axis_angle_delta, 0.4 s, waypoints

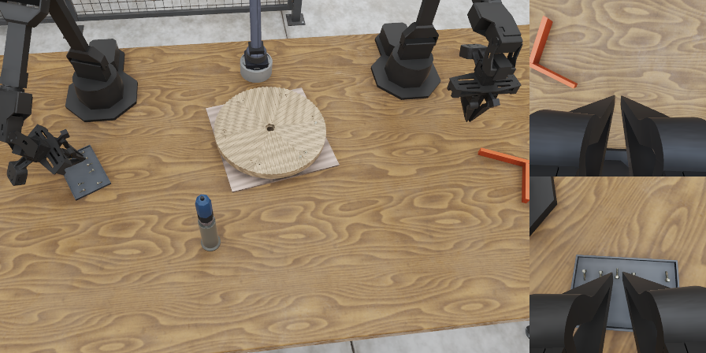R 325 -495 809, -27 44 -86, 84 55 2, 10. L 400 469 956, 10 0 -100, -1 -100 -1, 6. Camera 1031 -111 1744, -54 8 -84, 11 99 2

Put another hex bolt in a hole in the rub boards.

right position: 0.6 -1.0 -1.0; rotation: 0.01 0.58 -0.82 2.8
left gripper: 0.6
